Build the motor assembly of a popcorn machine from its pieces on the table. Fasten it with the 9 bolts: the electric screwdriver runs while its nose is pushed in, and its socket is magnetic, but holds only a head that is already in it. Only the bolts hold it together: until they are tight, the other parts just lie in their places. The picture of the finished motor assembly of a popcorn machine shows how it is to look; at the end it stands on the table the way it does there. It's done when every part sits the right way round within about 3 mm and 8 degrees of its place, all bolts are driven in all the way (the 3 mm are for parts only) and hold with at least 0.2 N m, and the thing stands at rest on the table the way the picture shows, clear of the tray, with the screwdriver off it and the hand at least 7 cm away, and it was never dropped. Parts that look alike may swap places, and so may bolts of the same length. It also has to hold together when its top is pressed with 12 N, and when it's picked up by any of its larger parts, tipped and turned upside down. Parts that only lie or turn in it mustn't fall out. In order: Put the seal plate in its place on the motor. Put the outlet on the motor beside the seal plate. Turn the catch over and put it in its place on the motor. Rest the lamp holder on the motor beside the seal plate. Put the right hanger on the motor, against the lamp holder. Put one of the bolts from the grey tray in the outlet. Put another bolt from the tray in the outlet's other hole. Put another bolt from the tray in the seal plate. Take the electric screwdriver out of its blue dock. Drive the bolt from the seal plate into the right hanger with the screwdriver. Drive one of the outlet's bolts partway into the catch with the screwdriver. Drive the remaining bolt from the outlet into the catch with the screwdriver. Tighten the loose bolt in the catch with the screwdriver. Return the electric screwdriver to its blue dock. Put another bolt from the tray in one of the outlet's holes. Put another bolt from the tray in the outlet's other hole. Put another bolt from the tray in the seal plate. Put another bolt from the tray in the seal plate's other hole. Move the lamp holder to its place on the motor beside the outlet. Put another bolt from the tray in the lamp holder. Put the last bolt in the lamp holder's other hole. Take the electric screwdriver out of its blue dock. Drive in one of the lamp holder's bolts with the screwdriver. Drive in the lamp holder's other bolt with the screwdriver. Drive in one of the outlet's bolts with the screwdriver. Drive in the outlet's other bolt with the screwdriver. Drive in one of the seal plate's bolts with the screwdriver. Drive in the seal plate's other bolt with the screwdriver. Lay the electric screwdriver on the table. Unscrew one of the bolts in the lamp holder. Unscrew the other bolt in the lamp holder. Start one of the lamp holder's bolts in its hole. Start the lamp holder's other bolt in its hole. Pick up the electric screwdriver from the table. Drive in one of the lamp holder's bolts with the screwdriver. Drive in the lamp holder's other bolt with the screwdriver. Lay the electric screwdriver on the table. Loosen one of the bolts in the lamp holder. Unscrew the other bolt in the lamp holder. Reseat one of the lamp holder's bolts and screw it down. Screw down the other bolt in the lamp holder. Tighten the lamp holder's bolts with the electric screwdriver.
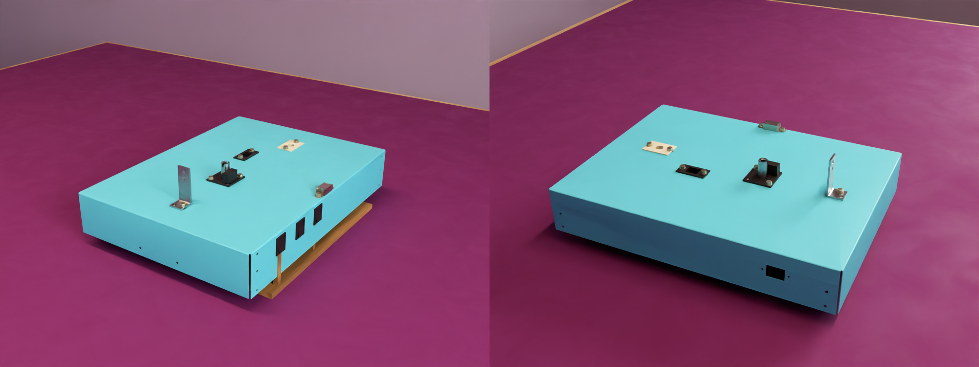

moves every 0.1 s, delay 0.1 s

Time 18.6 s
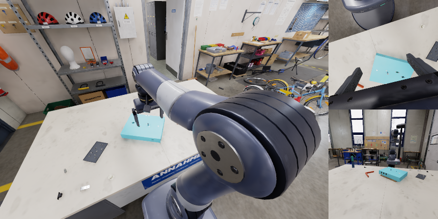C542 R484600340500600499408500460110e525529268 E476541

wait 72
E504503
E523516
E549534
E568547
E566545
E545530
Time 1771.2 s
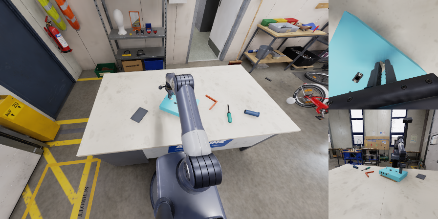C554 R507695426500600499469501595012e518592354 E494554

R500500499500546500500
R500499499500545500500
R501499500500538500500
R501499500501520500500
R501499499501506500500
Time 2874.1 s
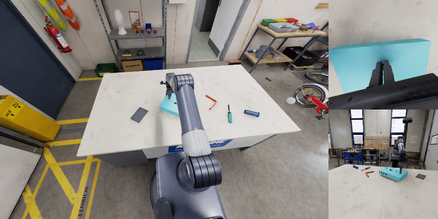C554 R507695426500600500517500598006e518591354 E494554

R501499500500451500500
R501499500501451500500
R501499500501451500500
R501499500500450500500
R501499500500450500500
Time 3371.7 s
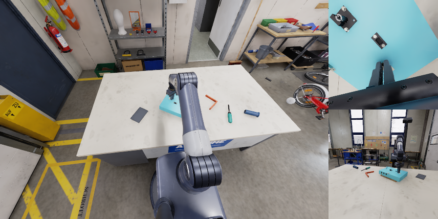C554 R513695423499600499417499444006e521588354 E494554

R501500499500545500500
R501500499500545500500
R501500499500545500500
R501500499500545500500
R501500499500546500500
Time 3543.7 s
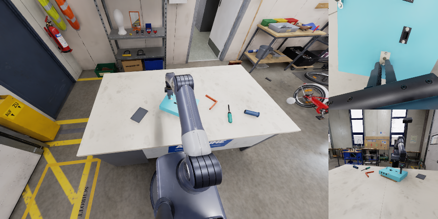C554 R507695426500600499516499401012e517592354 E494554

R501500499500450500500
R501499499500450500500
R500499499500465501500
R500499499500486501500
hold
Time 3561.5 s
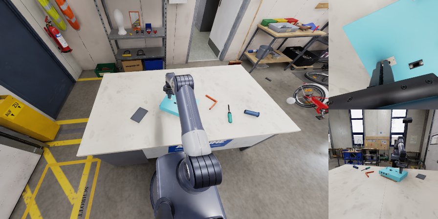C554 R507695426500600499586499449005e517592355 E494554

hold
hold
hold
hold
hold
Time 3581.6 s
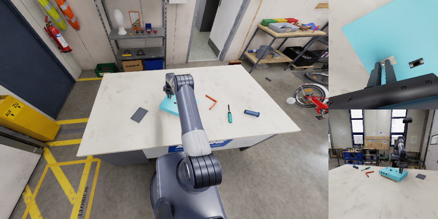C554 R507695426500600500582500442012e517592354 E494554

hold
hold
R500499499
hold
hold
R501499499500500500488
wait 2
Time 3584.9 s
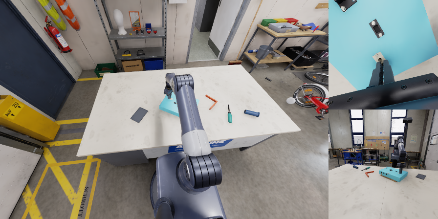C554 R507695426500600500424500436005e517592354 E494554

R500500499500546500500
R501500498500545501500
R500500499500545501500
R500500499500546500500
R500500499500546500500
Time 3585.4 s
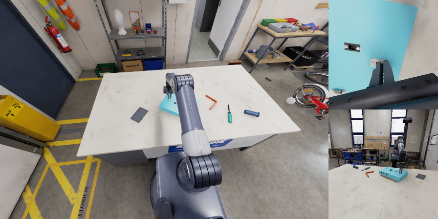C554 R507695426500600499402500518005e517592354 E494554

R500500499500546500500
R500500499500545501500
R500500499500545501500
R501500499500546500500
R501500499500546500500
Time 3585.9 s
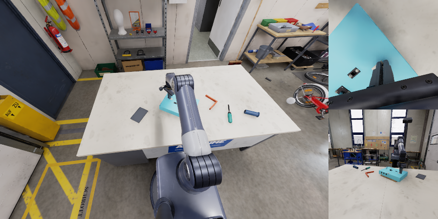C554 R507695426500600499443500582005e518592355 E494554

R501500499500546500500
R500500499500545500500
R500500499500531500500
R501500498500514500500
R501500498
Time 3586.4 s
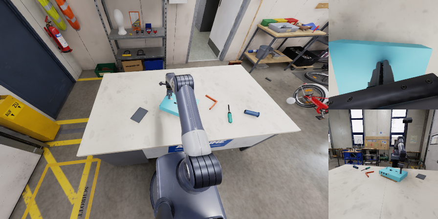C554 R507695426500600500512500599005e518592354 E494554

hold
hold
hold
hold
R501500498500499500514
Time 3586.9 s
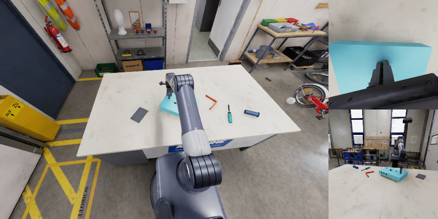C554 R510693424500600500512500599005e521590352 E494554

R501500498500499500507
hold
hold
R501500500500493500500
R501500500500475500500
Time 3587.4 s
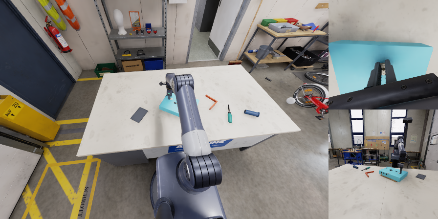C554 R507695426500600500510500599012e518592354 E494554

R501500499500458500500
R500500499500451500500
R499500499500450500500
R499500499500449500500
R499500499500449500500
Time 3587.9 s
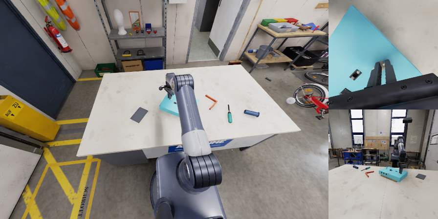C554 R507695426500600500435500576012e517592354 E494554

R499500500500450500500
R500500500500450501500
R501500500500450501500
R501500500500451500500
R500500499500451500500
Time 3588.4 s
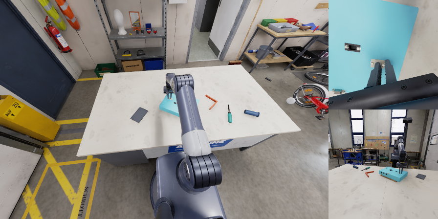C554 R507695426499600499400499490012e518592355 E494554

R500500499500450500500
R500500499500450500500
R499500499500450500500
R499500499500450500500
R499500499500450500500
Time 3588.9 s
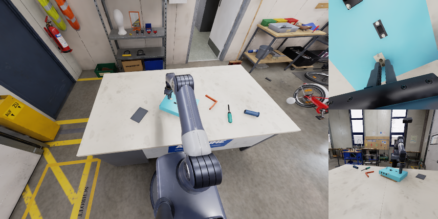C554 R507695426500600499458499409012e517592355 E494554

R500499499500450500500
R500499499500450501500
R500499499500451501500
R501499499500451500500
R500499500500450500500
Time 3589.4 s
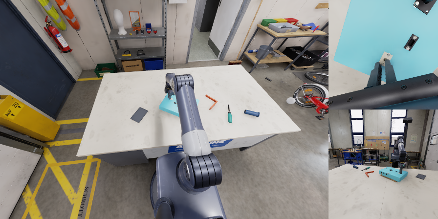C554 R507695426500600499541499409012e518592354 E494554

R500499500500456500500
R501499499501475500500
hold
R501499499500499500500
hold
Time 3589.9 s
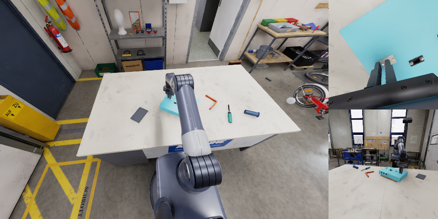C554 R507695426500600499580499441012e517592354 E494554

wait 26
R500499500
hold
R500499500
hold
hold
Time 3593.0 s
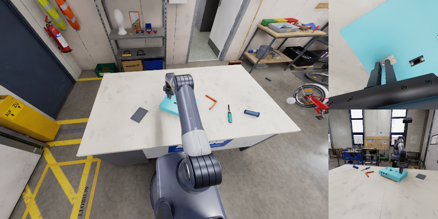C554 R507695426500600499580499441012e517592354 E494554

R501499499
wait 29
R501499499500500500488
hold
hold
hold
hold
hold
hold
hold
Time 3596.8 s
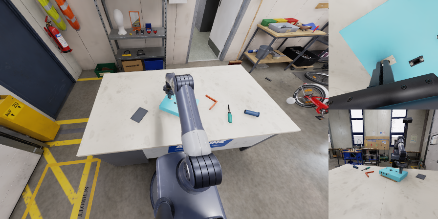C554 R507695426500600499580499440005e517592354 E494554

hold
hold
hold
hold
hold
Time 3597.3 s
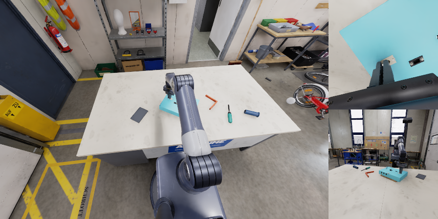C554 R507695426500600499580499440005e517592354 E494554

hold
hold
hold
R500499499500503500500
R500499499500519500500
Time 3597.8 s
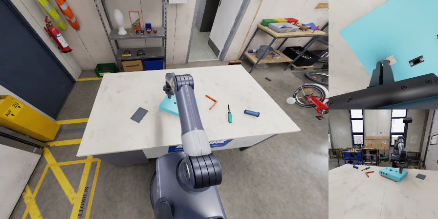C554 R507695426500600499580499440005e517592354 E494554

R500499499500537500500
R500499500501544500500
R501499500501546500500
R501499500500546500500
R502499500500545500500
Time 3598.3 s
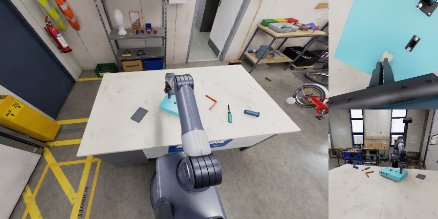C554 R507695426500600499520499402005e517592355 E494554

R502499500500545500500
R503499500500545500500
R503499499500546500500
R503499499500546500500
R502499499500545500500
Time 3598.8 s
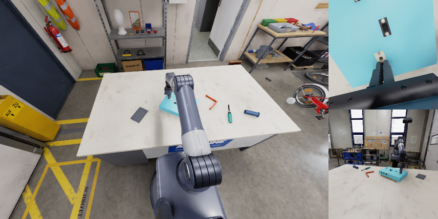C554 R510693424500600499445499416005e521591352 E494554

R502499499500545500500
R501499499500545500500
R501499499500545500500
R501499499500546500500
R500499499500546500500
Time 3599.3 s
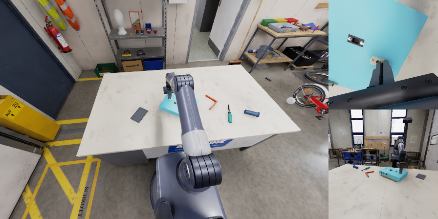C554 R507695426499600499400499497005e518592355 E494554

R500499499500545500500
R500499499500546500500
R500500499500546500500
R499500499500546500500
R499500500500546500500
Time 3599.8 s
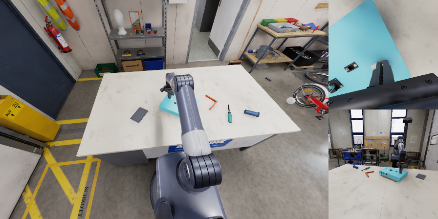C554 R507695426500600499433501574005e518592355 E494554

R500500500500546500500
R500500500501546500500
R500500500501543500500
R501500500501526500500
hold
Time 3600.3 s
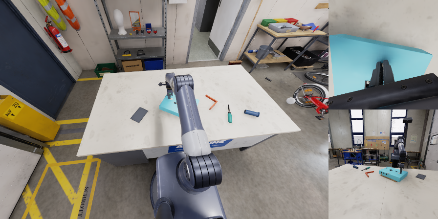C554 R507695426500600499504501600005e517593355 E494554

hold
hold
hold
hold
hold
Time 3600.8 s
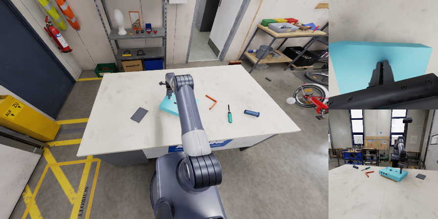C554 R507695426500600499512501599005e517592355 E494554

R501500500500500500515
R501500500500500500507
hold
hold
R501499498500497500500
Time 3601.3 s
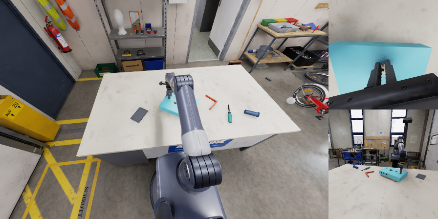C554 R507695426500600499512501599012e517593355 E494554

R501499499500480500500
R501499499500461500500
R501499499500452500500
R501499499500451501500
R501499499500450501500
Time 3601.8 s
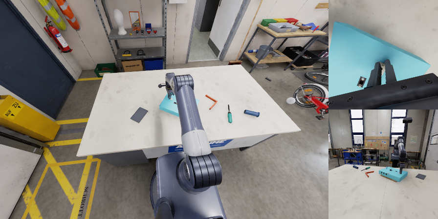C554 R507695426500600499455501590012e518592355 E494554

R501499499500450500500
R500499499500450500500
R500499499500450500500
R500499499500451500500
R500498499500450500500
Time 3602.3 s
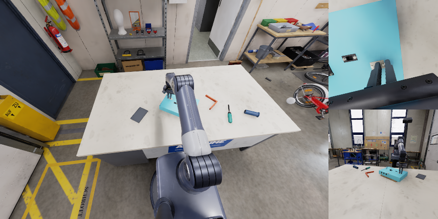C554 R507695426500600499401500515012e518592354 E494554

R501499499500450500500
R501499499500450500500
R501499499500451500500
R501499500500450500500
R501499500500451500500
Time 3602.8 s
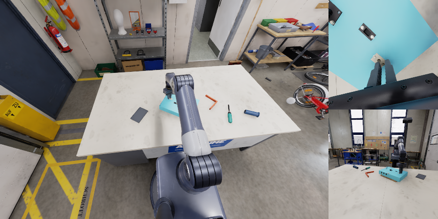C554 R507695426500600499431499428012e517592354 E494554

R500500500500451500500
R500500500500450500500
R500499499500450500500
R501499499500450500500
R501499499500450500500
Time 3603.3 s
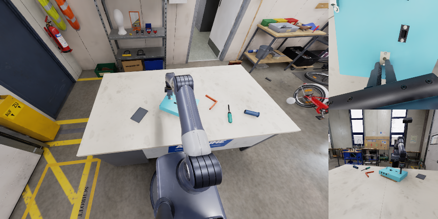C554 R507695426500600499508499400012e517593355 E494554

R501500499500450500500
R500499499500453501500
R500499499500470501500
R500499499500489500500
hold
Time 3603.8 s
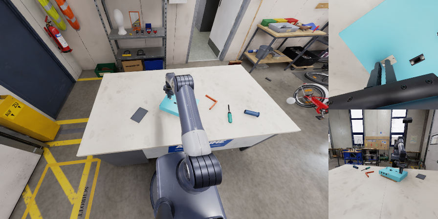C554 R507695426500600499580499440012e517592355 E494554

hold
hold
hold
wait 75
R501499499501500500506
R501494500501504501500
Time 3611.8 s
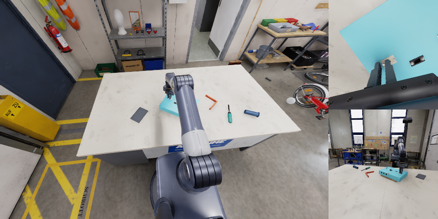C554 R507695426500600499580499440012e517592354 E494554

R501487500501509502513
R500488500502516504500
R499492498504523506524
R499494498504526506500
R499494499504526506516
